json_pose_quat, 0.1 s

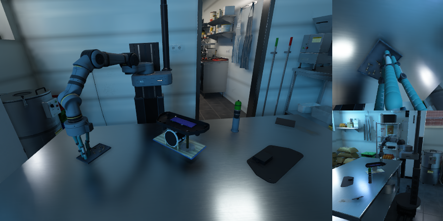R 599 -298 16, 0 0 -100, 75 -66 0, 17. Base. Camera 1294 107 512, -93 3 -37, 5 100 -5
{"arm": {"position": [0.599, -0.298, 0.016], "rotation": [0.001, -0.911, -0.412, 0.001], "gripper": 0.017}, "base": [0.000, 0.000, 0.000]}

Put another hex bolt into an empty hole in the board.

{"arm": {"position": [0.599, -0.299, 0.016], "gripper": 0.007}}
